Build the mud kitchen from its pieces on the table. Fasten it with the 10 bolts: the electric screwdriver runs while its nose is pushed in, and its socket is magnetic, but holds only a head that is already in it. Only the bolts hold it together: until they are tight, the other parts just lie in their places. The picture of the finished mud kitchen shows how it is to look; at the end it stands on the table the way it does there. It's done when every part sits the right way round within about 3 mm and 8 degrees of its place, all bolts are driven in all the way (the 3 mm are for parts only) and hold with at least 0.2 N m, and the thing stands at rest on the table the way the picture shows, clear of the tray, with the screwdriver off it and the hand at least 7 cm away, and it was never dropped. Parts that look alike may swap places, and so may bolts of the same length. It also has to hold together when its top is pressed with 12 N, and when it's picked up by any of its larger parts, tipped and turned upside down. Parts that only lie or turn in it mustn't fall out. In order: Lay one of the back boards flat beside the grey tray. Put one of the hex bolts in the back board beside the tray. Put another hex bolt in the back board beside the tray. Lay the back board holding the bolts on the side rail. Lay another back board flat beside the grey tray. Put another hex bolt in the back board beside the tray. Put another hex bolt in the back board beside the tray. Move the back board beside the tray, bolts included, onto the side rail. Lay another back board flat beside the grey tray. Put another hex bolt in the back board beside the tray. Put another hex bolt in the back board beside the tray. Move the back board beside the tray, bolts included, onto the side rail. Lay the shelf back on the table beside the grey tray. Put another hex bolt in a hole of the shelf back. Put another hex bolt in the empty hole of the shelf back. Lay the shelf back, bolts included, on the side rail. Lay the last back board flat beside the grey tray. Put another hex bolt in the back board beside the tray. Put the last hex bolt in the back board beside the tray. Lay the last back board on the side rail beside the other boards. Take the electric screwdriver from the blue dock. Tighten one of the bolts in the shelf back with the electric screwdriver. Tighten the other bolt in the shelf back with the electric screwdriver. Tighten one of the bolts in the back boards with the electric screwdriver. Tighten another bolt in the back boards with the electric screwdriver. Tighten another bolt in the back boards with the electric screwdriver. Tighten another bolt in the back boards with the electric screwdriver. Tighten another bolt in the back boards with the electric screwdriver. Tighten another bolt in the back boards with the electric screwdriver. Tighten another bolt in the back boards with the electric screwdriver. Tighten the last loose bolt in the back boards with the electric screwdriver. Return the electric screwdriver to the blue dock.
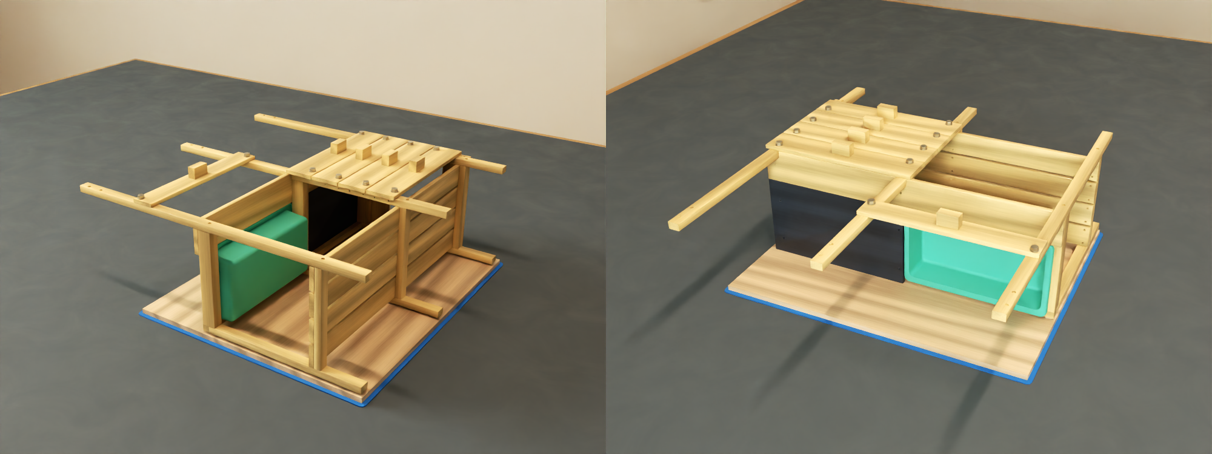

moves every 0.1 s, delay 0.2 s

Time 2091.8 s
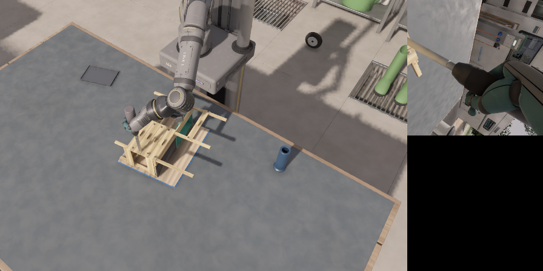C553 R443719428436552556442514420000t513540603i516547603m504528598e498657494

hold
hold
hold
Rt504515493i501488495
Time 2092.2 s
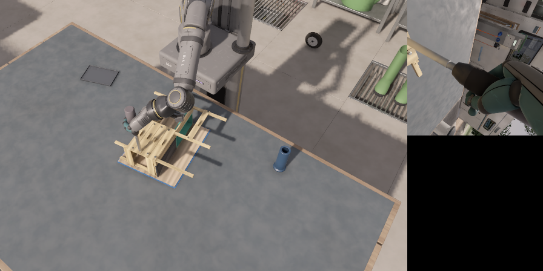C553 R443719429436552556442514420000t513540603i516547603m504528598e498657494

R499502500t505525485i501482491m501496497
R499503500500500499500t505526484i500481490
R500503500499500497500i499481489
R500503500498500497500t507524486
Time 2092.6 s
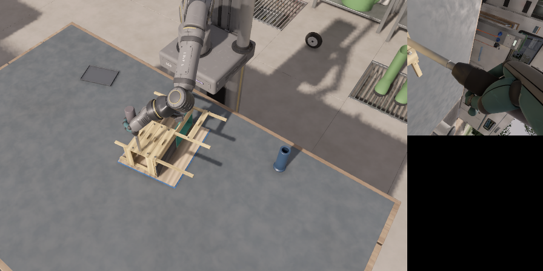C553 R443719429436552556442514420000t513541603i518546603m504528597e498657494

R500503500498500497500t507523487m500496497
R500503500498500497500i499481490
R500503500498500496500t507523486
R500503500498500496500i499482490
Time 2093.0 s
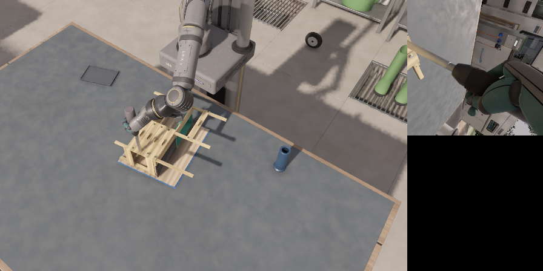C553 R443720428437556555442514420000t512542602i518545602m505527597e497657495

R500503500498500496500t507524485
R500503500498500496500
R500503500498500496500
R500503500497500496500t508524486
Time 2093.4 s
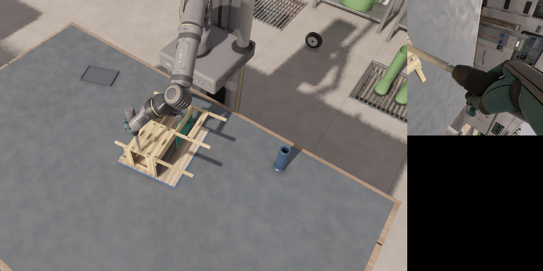C553 R443720428440559554442514420000t512542602i517545602m505527597e496656496

R501503499497500496500
R501503499497500496500
R502503498
hold
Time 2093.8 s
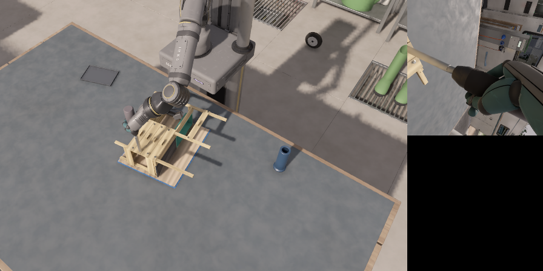C553 R443721429442563552443514419000t512542602i517545602m505527597e496655497

R501503498
R501503499
hold
hold
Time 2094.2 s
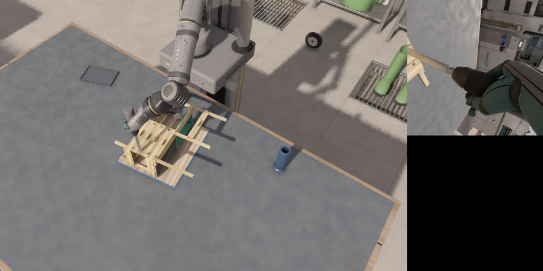C553 R443721429443565551443514419000t512541602i517545602m505527597e495655497

Rt509525485
hold
hold
hold
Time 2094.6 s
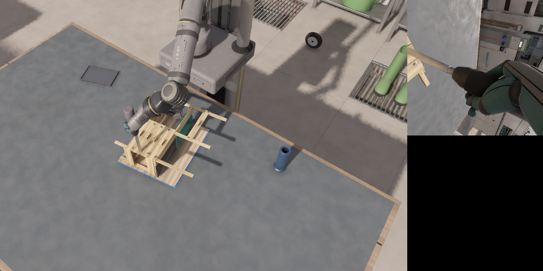C553 R443721429443565551443514419000t512541602i517545602m505527597e495654497

hold
R502503499
hold
hold
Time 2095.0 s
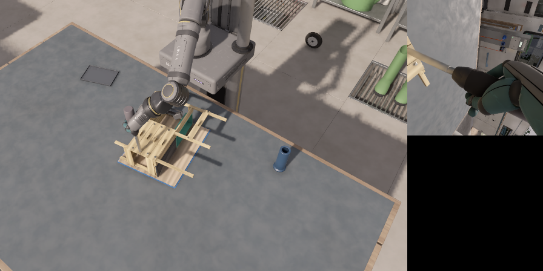C553 R443721429444565551443514419000t512541602i517545602m505527597e495654497

hold
hold
hold
hold
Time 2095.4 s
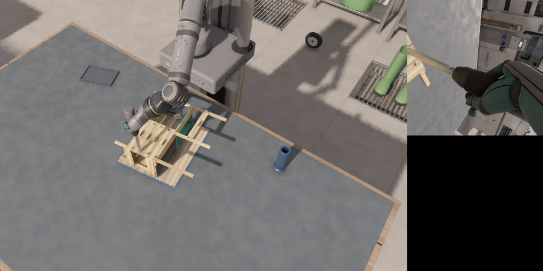C553 R443721429443565551443514419000t512541602i517545602m505527597e495654497

hold
Rt510525485
R501502499
R500502499499500498500m500497498
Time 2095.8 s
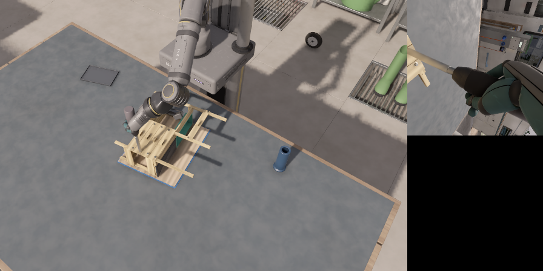C553 R444722429443565551443514419000t512541602i517545602m505527597e495654497

hold
hold
hold
R501502499499500498500
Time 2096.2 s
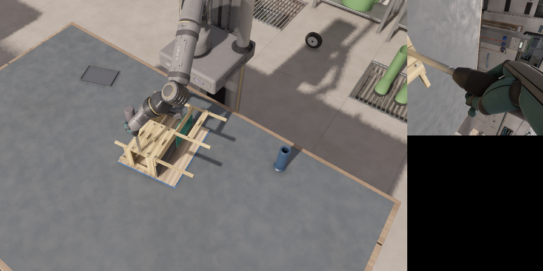C553 R444722428444565551443514419000t512541602i517545602m505527597e495654497

hold
hold
hold
R501502499498500498500
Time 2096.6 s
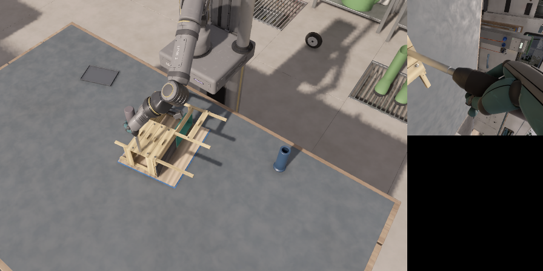C553 R444722428444566550444514419000t512541602i517545602m505527597e495654497

hold
hold
hold
R501502500499501498500t510526484
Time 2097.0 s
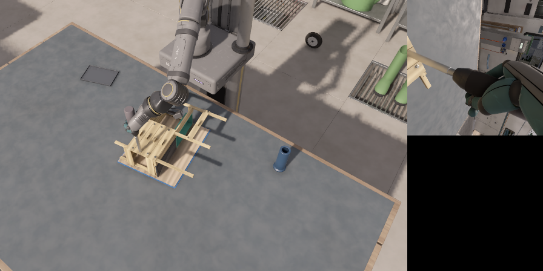C553 R444722428444566550444514419000t512541602i517545602m505527597e495654497

hold
hold
R501502499499500498500t510526484
R501502498498500498500
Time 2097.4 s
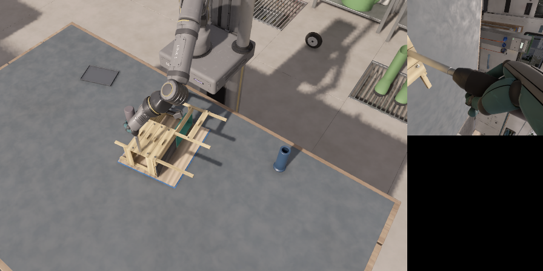C553 R444722429445567550443514419000t512541603i517545602m505527597e495654497

hold
hold
R500502499499500498500
Rt511526484
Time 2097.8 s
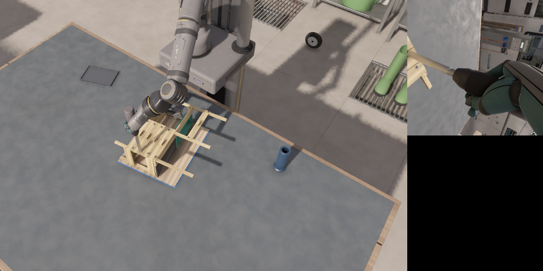C553 R444722429445568550443514419000t512541603i517545602m505527597e495654498

R501502498
hold
hold
hold
R501502499500500500500t510523488i499484492m500499499
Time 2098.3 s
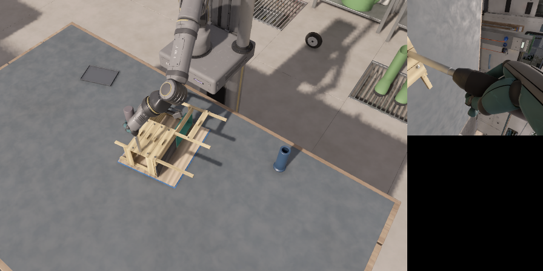C553 R443722429446568550443514419000t512541603i517545602m505526597e495654497

R501501499502500503500t510520490i499486493
R502501499503500505500t510519491i499487494m501500500
R502501499504499505500t509518491
R501501499504499505500t507517492m500501501
R501501499505499506500t506516492
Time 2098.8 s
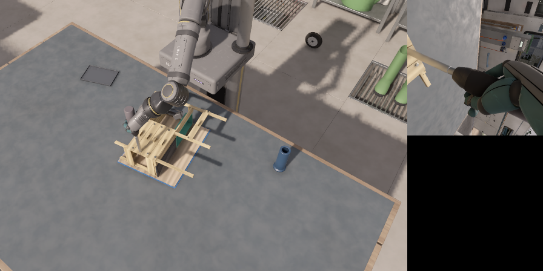C553 R443722429443564551443514419000t514540603i520545602m505527597e495655497

R500502500505500506500m499501501
R499502501506500506500
R499502501505500504500t505515493
Rm500499499
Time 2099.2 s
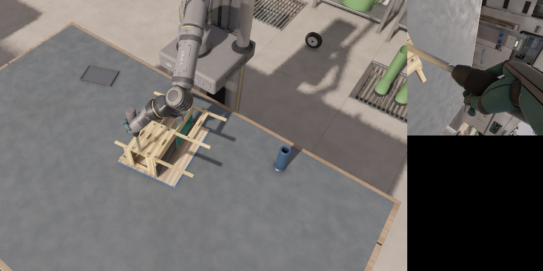C553 R444721428438557554442513420000t515541603i522545603m505528598e497657495

hold
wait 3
R499503502501500501500
R499503501498500502500t505514494
R499503501497499502500i495488494
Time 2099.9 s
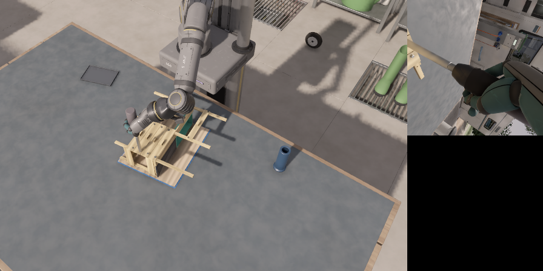C553 R444721428436553556441513420000t515541603i522545603m504527597e498658494

hold
R498497501500500501500t505515493
R498486501t507516492i498490495
R498481502i499491496
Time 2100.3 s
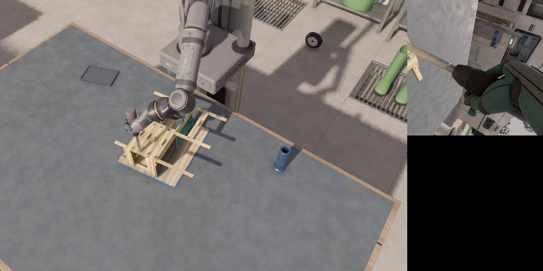C553 R444721428435554554441509420000t514540603i519545602m504528597e499657494

R498483502
hold
Rt506515493
R499499500i499489495
